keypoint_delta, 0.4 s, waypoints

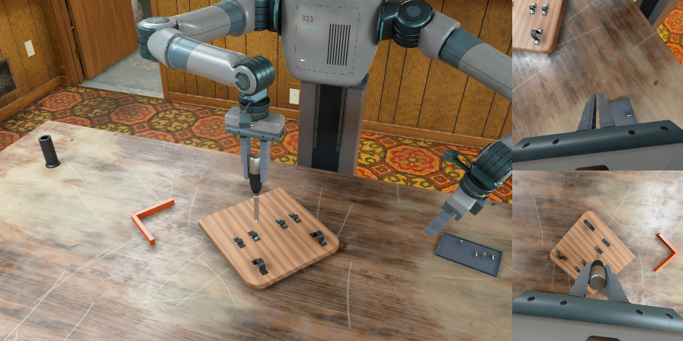R -10 643 910, 0 100 1, -93 0 37, 31. L 434 783 864, -27 93 23, 65 0 76, 7. Base. Camera 857, -1 57 82, 100 1 0

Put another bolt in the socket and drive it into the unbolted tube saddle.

R487513500491500505508500498 L547496502579515434555515453 B500500500
